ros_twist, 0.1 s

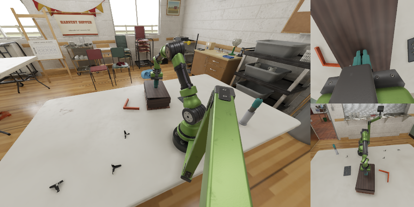R 351 -331 127, 5 3 -100, -83 -55 -6, 7. Camera 16 421 561, 33 -73 -60, -91 -41 0

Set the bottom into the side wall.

twist: {linear: {x: -0.010, y: -0.001, z: -0.004}, angular: {x: 0.00, y: 0.00, z: 0.00}}
gripper: {position: 0.000}
